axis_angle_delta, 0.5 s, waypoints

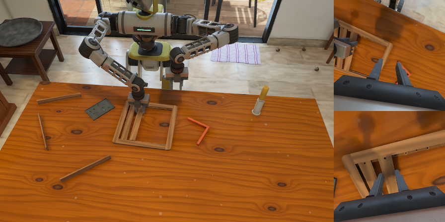R 418 -1 22, -1 0 -100, 7 100 0, 31. L 386 197 193, 0 -1 -100, -12 99 -1, 36. Base. Camera 1367 229 1171, -64 -5 -77, -8 100 0

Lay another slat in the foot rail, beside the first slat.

right position: 0.2 0.2 0.0; rotation: 0.03 -0.78 0.63 0.7; gripper: 2.2
left position: 0.1 -0.1 0.0
base: 0.0 0.0 0.0
